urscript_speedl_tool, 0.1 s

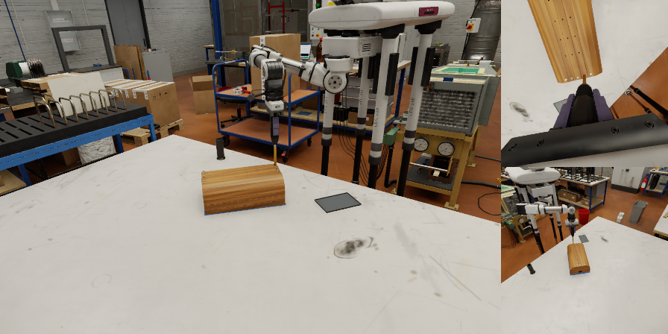R 72 394 1158, 0 100 0, -15 0 99, 31. Base. Camera 661, -2 42 90, 100 5 0

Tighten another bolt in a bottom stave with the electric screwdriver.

speedl(in_tool([-0.001, 0.000, 0.013, 0.00, 0.00, 0.00]), a=5)
rq_move(255)
set_base([0.000, 0.000, 0.00])
